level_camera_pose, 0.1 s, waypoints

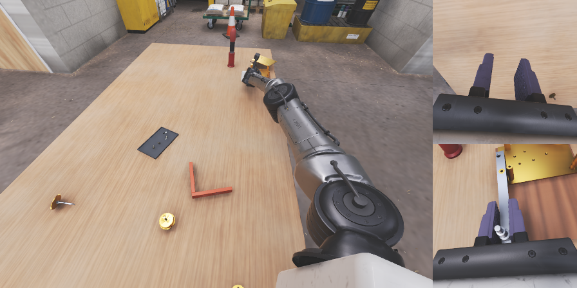R 190 493 922, 12 44 89, 99 0 -14, 14. L -368 332 -178, 0 100 0, 40 0 92, 32. Base. Head -65 50. Camera 536, 0 77 64, 100 0 0
R548623481512544589599500486014 L408583206500600500540500592032 B500500500 E500500

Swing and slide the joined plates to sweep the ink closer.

R548623478507544590600500493000 E503500
